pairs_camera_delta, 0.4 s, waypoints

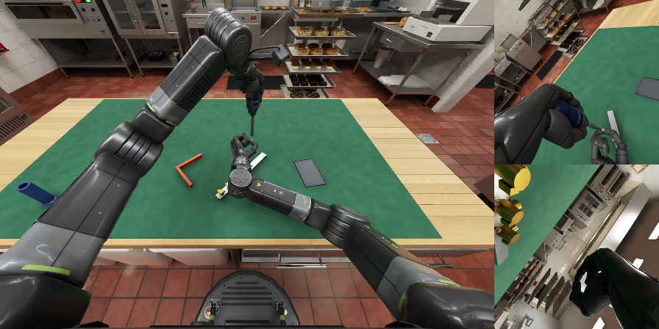R 23 -95 642, 64 -57 51, -76 -49 42, 0, tips 17 40 106, 19 53 108, 6 45 66, -10 42 59, -21 41 53. L 21 -188 525, 2 65 76, -37 71 -60, 25, tips 14 -25 124, 23 -64 125, 5 -64 125, -10 -43 56, -22 -42 51. Base. Head 0 46. Camera 588, 0 -65 -76

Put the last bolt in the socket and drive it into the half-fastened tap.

R: position x=+0 y=-3 z=-6 rotation rx=-0.1 ry=-0.2 rz=+0.6 grip=+1 thumb thumb_x=+1 thumb_y=+2 thumb_z=-1 index index_x=+0 index_y=-3 index_z=-1 middle middle_x=+0 middle_y=+0 middle_z=+0 ring ring_x=+0 ring_y=+0 ring_z=+0 little little_x=+0 little_y=+0 little_z=+0 | L: position x=+0 y=-1 z=-1 grip=-14 thumb thumb_x=+3 thumb_y=-34 thumb_z=-13 index index_x=-2 index_y=+17 index_z=-6 middle middle_x=+1 middle_y=+16 middle_z=-7 ring ring_x=-1 ring_y=+0 ring_z=+0 little little_x=+0 little_y=+0 little_z=+0 | base forward=+0 left=+1 turn_left=+0.0
